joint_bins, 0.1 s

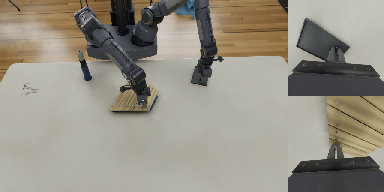R joints -26 77 11 48 -24 63 -53, 564 147 52, -1 14 -99, -100 -9 0, 5. L joints 45 33 3 100 -28 36 -103, 361 490 15, -1 0 -100, 99 15 -1, 9. Torso joints 478. Base. Camera 1290 173 1011, -63 -2 -77, 1 100 -4

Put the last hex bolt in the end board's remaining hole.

128 128 128 127 128 129 128 44 128 128 128 128 128 128 128 0 128 128 128 128
